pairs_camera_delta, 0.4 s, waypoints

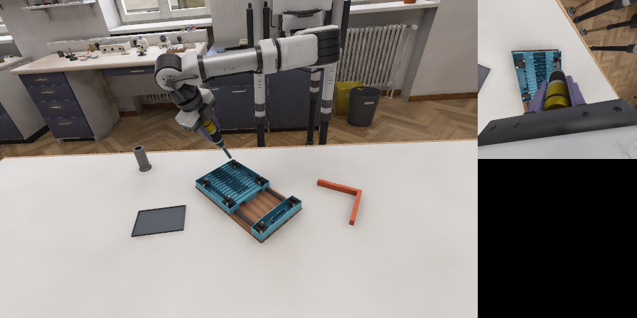R -79 -81 751, 34 52 78, 48 -81 33, 33. Base. Camera 573, -8 -81 -58

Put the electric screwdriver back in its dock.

position x=-117 y=-63 z=+11 rotation rx=-13.2 ry=-13.9 rz=-8.5 grip=-33 | base forward=+0 left=+0 turn_left=+0.0
